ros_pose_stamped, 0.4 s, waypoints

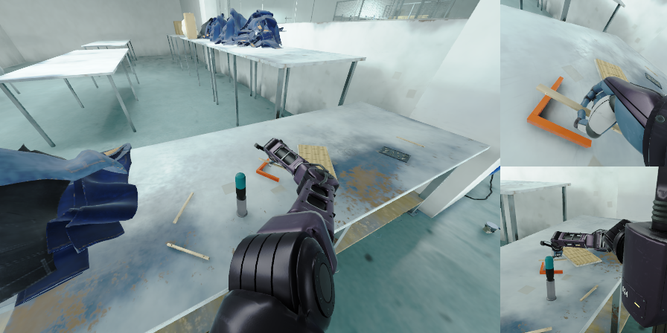R 200 -757 70, 20 -8 -98, -33 -94 1, 1, tips 15 29 90, 16 47 92, 6 38 53, -8 36 47, -18 35 43. Base. Head -70 39. Camera 81 -80 607, 26 -73 -63, -94 -33 0
pose: {position: {x: 0.2004, y: -0.7568, z: 0.0700}, orientation: {x: 0.980, y: -0.165, z: 0.108, w: 0.022}}
gripper: {position: 0.0008}
thumb: {thumb_x: 0.0149, thumb_y: 0.0289, thumb_z: 0.0901}
index: {index_x: 0.0159, index_y: 0.0469, index_z: 0.0918}
middle: {middle_x: 0.0056, middle_y: 0.0378, middle_z: 0.0528}
ring: {ring_x: -0.0085, ring_y: 0.0363, ring_z: 0.0470}
little: {little_x: -0.0182, little_y: 0.0350, little_z: 0.0427}
base: {forward: 0.0000, left: 0.0000, turn_left: 0.000}
head: {pan: -1.229, tilt: 0.682}

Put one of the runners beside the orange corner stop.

pose: {position: {x: 0.1983, y: -0.7596, z: 0.0681}, orientation: {x: 0.980, y: -0.165, z: 0.109, w: 0.021}}
gripper: {position: 0.0000}
thumb: {thumb_x: 0.0166, thumb_y: 0.0428, thumb_z: 0.0825}
index: {index_x: 0.0181, index_y: 0.0338, index_z: 0.0827}
middle: {middle_x: 0.0056, middle_y: 0.0378, middle_z: 0.0527}
ring: {ring_x: -0.0086, ring_y: 0.0362, ring_z: 0.0467}
little: {little_x: -0.0176, little_y: 0.0342, little_z: 0.0433}
base: {forward: 0.0047, left: 0.0055, turn_left: 0.005}
